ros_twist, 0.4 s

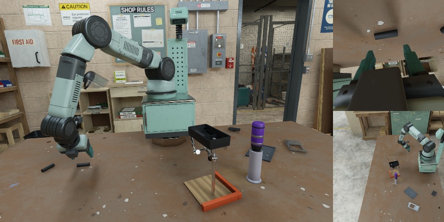R 215 -382 54, -65 -4 -76, 6 -100 0, 63. Camera 917 -73 391, -97 7 -24, 8 100 -4

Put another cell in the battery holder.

twist: {linear: {x: -0.003, y: -0.005, z: -0.008}, angular: {x: 0.00, y: 0.00, z: -0.02}}
gripper: {position: 0.063}
